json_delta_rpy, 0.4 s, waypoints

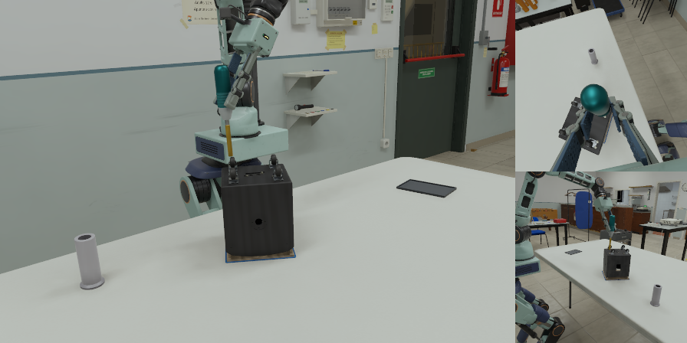R 463 -310 1098, -2 -52 -85, -100 0 2, 34. Base. Camera 1321 -838 1216, -79 55 -28, 58 81 -5

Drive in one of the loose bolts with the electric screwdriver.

{"arm": {"position": {"x": -0.5, "y": 0.0, "z": -6.9}, "rotation": {"roll": -0.2, "pitch": -0.1, "yaw": 0.0}, "grip": 0.18}}
